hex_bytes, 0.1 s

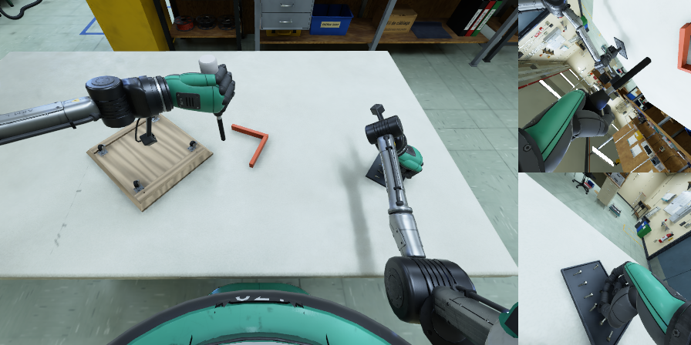R 411 562 371, 8 100 0, 100 -8 -4, 0, tips 18 40 105, 20 53 107, 7 44 67, -10 42 59, -21 40 54. L -65 284 420, 42 9 91, -89 -14 42, 0, tips 35 -63 103, 20 -37 68, 5 -36 68, -9 -32 64, -22 -31 61. Base. Head 0 52. Camera 562, 0 84 54, 100 0 0

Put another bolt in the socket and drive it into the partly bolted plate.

7FF7FD7EB800800800FFF8008008007FD7EE7FD800800800800800800800800800800800800800800800FFF8008008008008008008008008007F280180A800800800800800800800800
